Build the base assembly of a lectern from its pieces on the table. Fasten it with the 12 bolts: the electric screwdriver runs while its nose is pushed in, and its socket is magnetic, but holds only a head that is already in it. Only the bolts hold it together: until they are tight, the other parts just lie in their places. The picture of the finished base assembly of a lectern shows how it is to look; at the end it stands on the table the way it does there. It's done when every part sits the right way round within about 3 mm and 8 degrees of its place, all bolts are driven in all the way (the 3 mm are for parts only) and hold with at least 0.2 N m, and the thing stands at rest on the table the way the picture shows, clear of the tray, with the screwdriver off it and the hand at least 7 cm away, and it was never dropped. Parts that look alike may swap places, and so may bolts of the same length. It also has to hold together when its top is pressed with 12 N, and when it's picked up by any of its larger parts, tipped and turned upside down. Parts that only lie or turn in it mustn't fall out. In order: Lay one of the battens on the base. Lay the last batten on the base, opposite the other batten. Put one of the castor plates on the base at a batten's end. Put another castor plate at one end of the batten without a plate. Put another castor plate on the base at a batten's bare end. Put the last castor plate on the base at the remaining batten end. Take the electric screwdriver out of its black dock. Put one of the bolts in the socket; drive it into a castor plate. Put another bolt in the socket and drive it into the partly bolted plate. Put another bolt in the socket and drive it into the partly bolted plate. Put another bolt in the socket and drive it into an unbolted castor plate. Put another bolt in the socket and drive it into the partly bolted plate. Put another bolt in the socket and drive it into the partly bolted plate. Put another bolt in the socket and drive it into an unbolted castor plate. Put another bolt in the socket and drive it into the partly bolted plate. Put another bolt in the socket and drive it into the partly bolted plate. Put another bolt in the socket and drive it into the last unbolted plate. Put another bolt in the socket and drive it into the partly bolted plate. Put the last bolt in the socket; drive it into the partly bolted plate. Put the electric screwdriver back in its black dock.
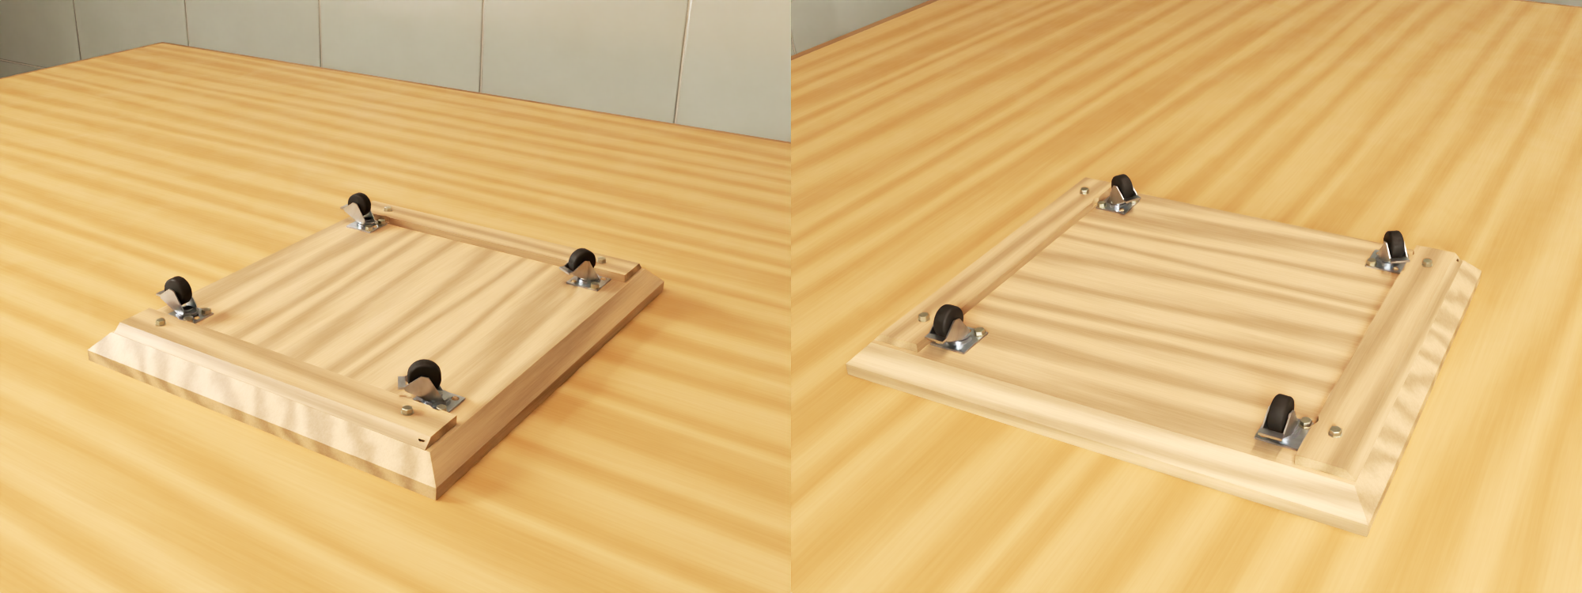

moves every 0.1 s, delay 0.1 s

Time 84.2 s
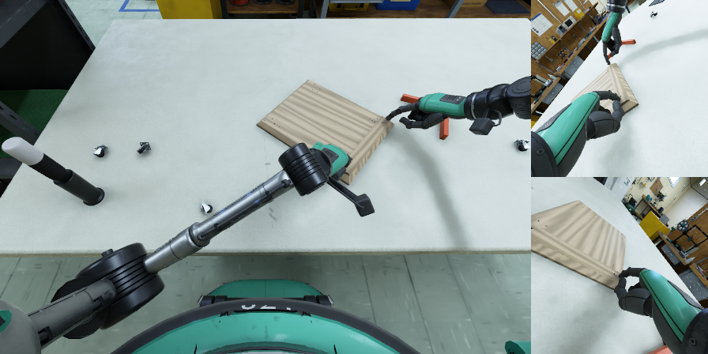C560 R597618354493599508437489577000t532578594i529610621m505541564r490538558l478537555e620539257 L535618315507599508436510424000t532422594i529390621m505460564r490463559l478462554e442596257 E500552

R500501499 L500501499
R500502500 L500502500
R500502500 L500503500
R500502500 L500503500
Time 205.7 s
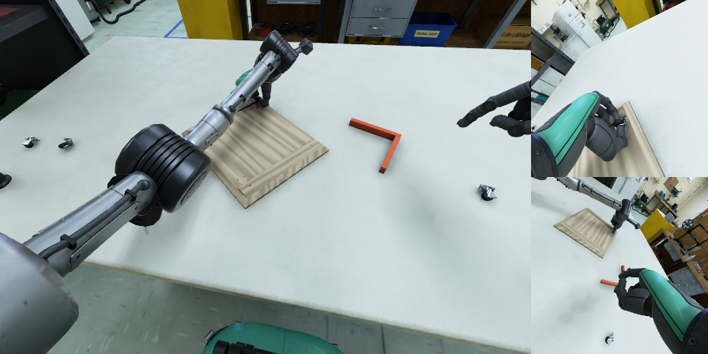C553 R582559305501600500445500584000t532578594i528610622m505541564r490538558l478537555e616562224 L488602394497600504562505421001t518465606i518442607m507455563r490457556l478458551e461559298 E511540

hold
L501500499
hold
Le497499501
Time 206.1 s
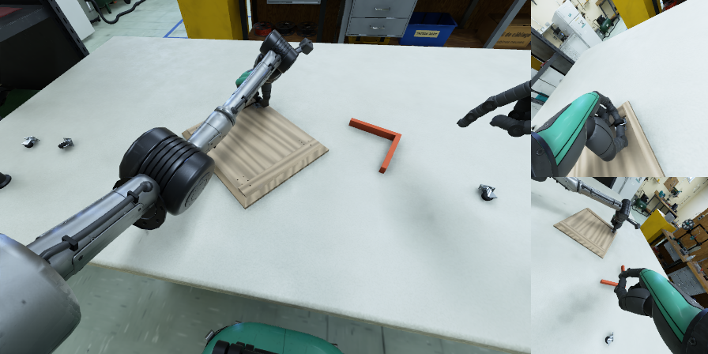C553 R582559305501600500445500584000t532578594i528610622m505541564r490538558l478537555e616562224 L488602394497600504562505421001t518465606i518442607m507455563r490457556l478458551e462560298 E511540

L501501500
hold
L500500501
L499501501
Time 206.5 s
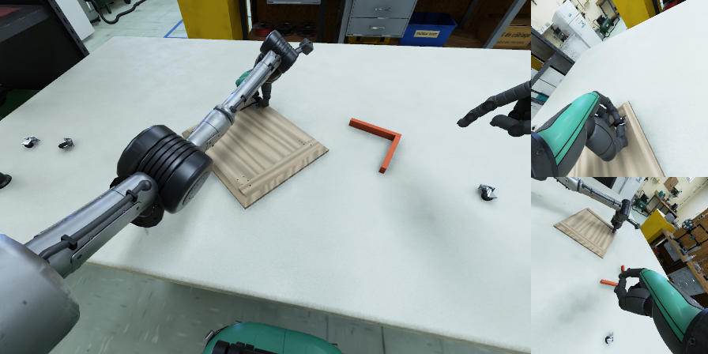C553 R582559305501600500445500584000t532578594i528610622m505541564r490538558l478537555e616562224 L488602394497600504562505421001t518465606i518442607m507455563r490457556l478458551e462559298 E511540

L499501500
L499501499
hold
L500501498
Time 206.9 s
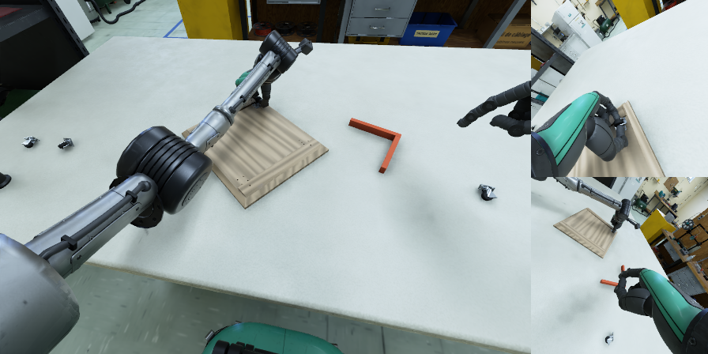C553 R582559305501600500445500584000t532578594i528610622m505541564r490538558l478537555e616562224 L488602394497600504562505421001t518465606i518442607m507455563r490457556l478458551e461560298 E511540

L502501499
L502501500
L502501501e499495502
L501501502
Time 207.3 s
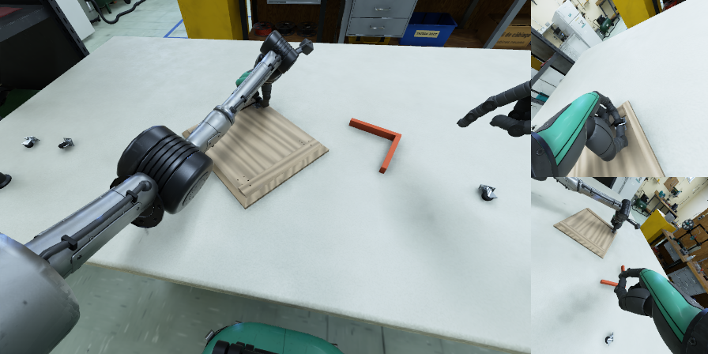C553 R582559305501600500445500584000t532578594i528610622m505541564r490538558l478537555e616562224 L488602394497600504562505421001t518465606i518442607m507455563r490457556l478458551e462559298 E511540

L500501502
hold
L499502499
hold
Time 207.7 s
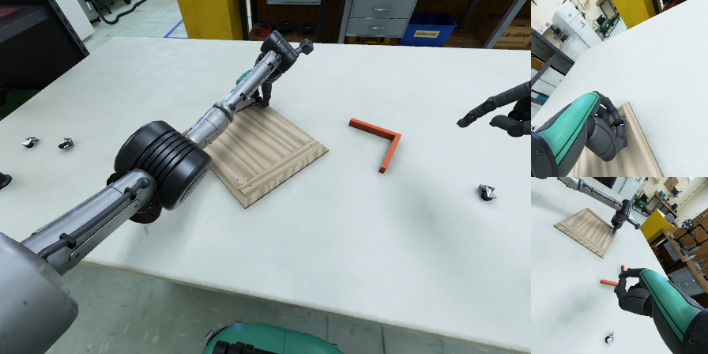C553 R582559305501600500445500584000t532578594i528610622m505541564r490538558l478537555e616562224 L488602394497600504562505421001t517465606i518442607m507455563r490457556l478458551e461559299 E511540

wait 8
Lt501496498i501505497
Lt500498499i500502499
Lt500501500i500499500
Lt500501500
Lt500502500i500498500
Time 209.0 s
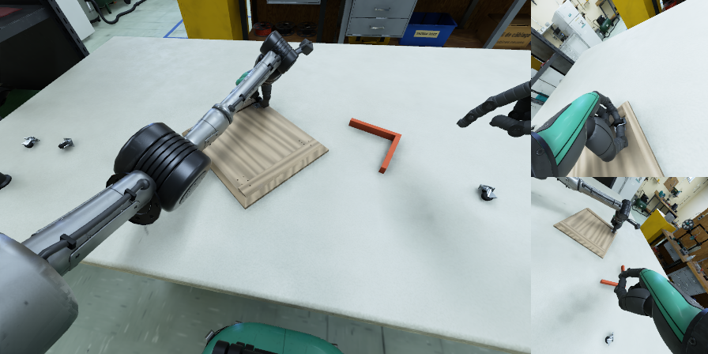C553 R582559305501600500445500584000t532578594i528610622m505541564r490538558l478537555e616562224 L488603394497600504562505421003t517466606i518441607m507455563r490457556l478458551e461559299 E511540

Lt500503501i500498500
hold
Lt500501500i499498500m500501502r500501502l500501501
Lt500501500i499497501m500501506r500501504
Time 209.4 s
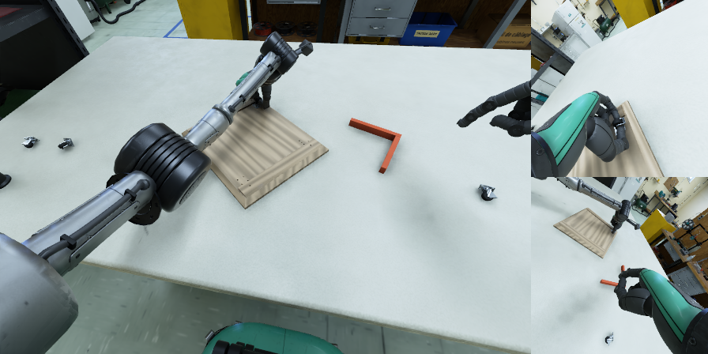C553 R582559305501600500445500584000t532578594i528610622m505541564r490538558l478537555e616562224 L488603394497600504562505421007t517469607i518439607m507455563r490458556l478459551e461559298 E511540

Lt500503500i499496501r500501503l500502505
Lt500503500m500500506r500501506l500501504
Lm500500506
Lr500501505l500500502
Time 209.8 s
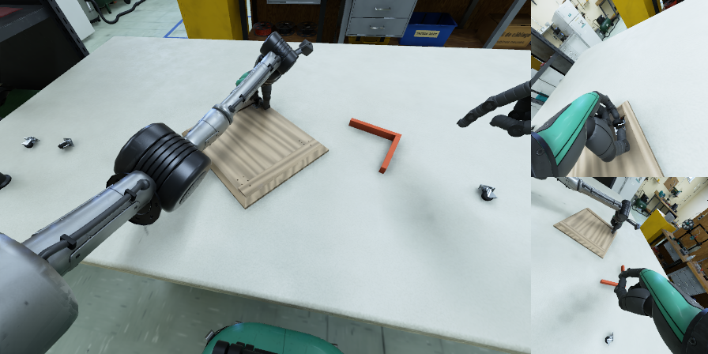C553 R582559305501600500445500584000t532578594i528610622m505541564r490538558l478537555e616562224 L488603394497600504562505421011t517472607i517435608m507456571r490459563l478460556e461559298 E511540

L500497500r500500502
L500494499r500500502l501500502
L501490499m500500501
L499488499t500502500i500498500l500500502
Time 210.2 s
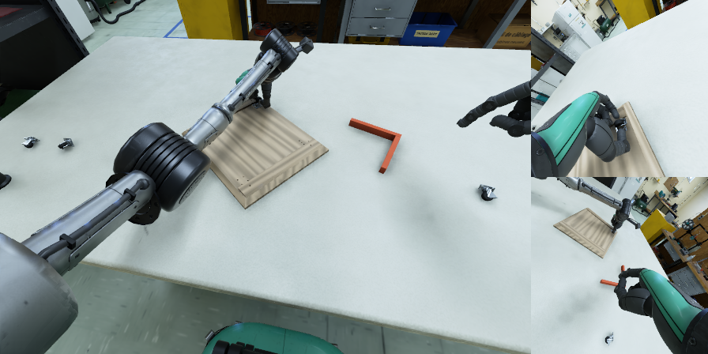C553 R582559305501600500445500584000t532578594i528610622m505541564r490538558l478537555e616562224 L488600394497600504562505421011t517472606i517435608m507456574r490460566l479460558e461559299 E511540

L487485499
L472486500499500499500l500500501e475506503
L461489501t499502500i499497500
L456491502498500499500
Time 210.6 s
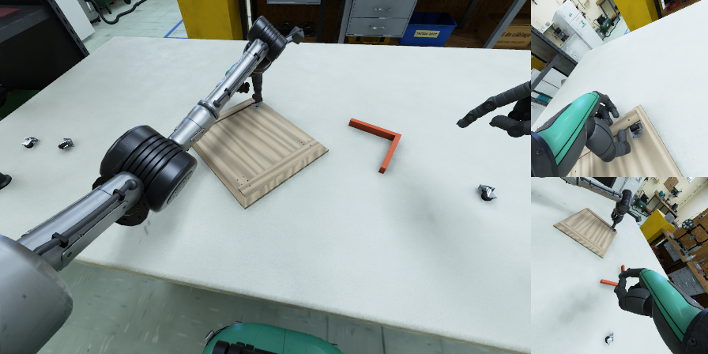C553 R582559305501600500445500584000t532578594i528610622m505541564r490538558l478537555e616562224 L478595394498600503562504421015t517474606i517432608m507456574r490460566l478461559e452561299 E511540

L454494502498500499500i500498500
L456493502498500498500t500501500
L463495501
L474496501
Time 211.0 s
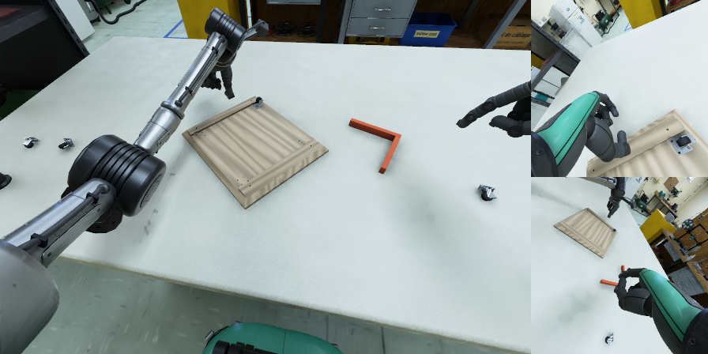C553 R582559305501600500445500584000t532578594i528610622m505541564r490538558l478537555e616562224 L460592395500600500562500421017t517476606i517430608m507456574r490460566l478460559e440564299 E511540

L486499501
hold
L500499500
hold
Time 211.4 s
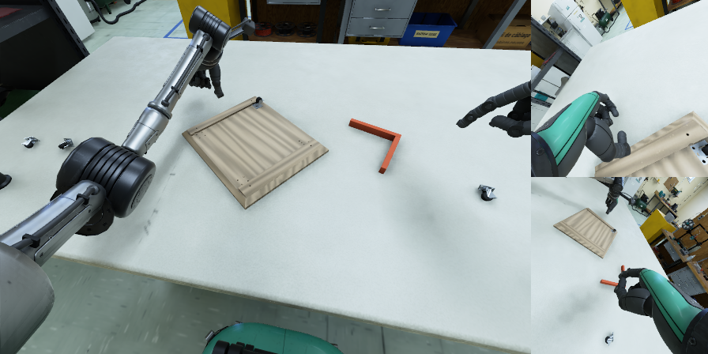C553 R582559305501600500445500584000t532578594i528610622m505541564r490538558l478537555e616562224 L456592395500600500562500421017t517476606i517430608m507456574r490460566l478460559e438564299 E511540

hold
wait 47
E496500
E477500
E446500
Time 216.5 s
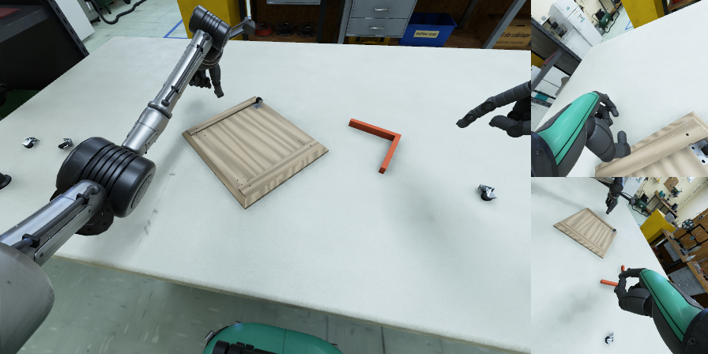C553 R581559306501600500445500583000t532578594i528610622m505541564r490538558l478537555e616562225 L455592395500600500562500422017t517476606i517430608m507456574r490460566l478460559e438564298 E511540

E413500
E390500
E386500
E401500
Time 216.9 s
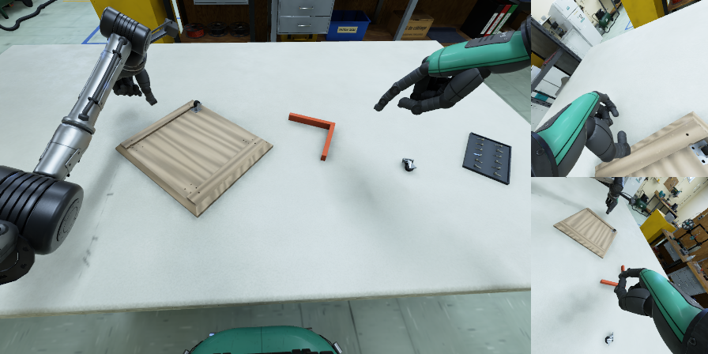C554 R549559330501600500419500559000t532578594i528610622m505541564r490538558l478537555e610562266 L400592370500600500586500448017t517476606i517430608m507456574r490460566l478460559e417564273 E490540

E432500
hold
hold
hold
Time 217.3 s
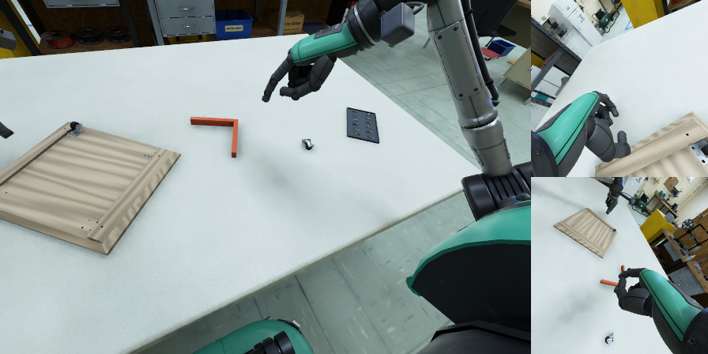C552 R518560341501600501406500534000t532578594i528610622m505541564r490538558l478537555e595563296 L364593336500600500597500474017t517476606i517430608m507456574r490460566l478460559e408565248 E473540

hold
hold
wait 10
R500501502 L500496499
R501505507500501500500 L501486499
